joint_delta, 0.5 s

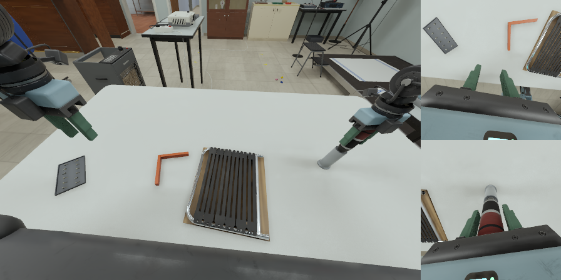R joints 129 61 -104 82 -83 89 10, 544 -449 161, -4 0 -100, 18 -98 -1, 50. L joints 122 68 -68 122 105 -111 -130, 397 329 287, 0 0 -100, -11 -99 0, 43. Torso joints 387. Base. Head 5 50. Camera 198 7 526, 64 5 -76, 8 -100 0

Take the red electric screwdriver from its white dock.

R495501499501498494501500 B500500500
